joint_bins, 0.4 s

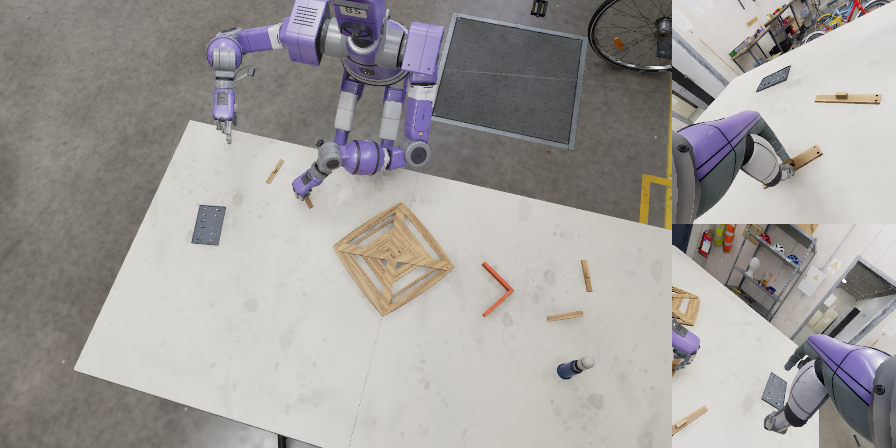R joints 21 64 40 132 72 -78 16, 438 -351 252, 25 5 -97, 95 17 26, 49, tips 15 3 124, 15 90 125, 6 44 74, -10 40 66. L joints 75 11 -61 99 33 -74 19, 487 -111 20, 0 0 -100, -67 74 0, 0, tips 15 -37 124, 16 -57 125, 6 -44 70, -10 -41 62. Torso joints 355. Base. Camera 1261 278 1689, -38 -14 -92, -27 96 -3

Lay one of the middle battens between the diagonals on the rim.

128 128 128 128 128 128 128 129 128 128 128 128 128 128 128 128 128 128 128 128 140 126 136 140 138 107 132 0 128 128 128 128 128 128 128 128 128 128 128 128 128 128 128 128
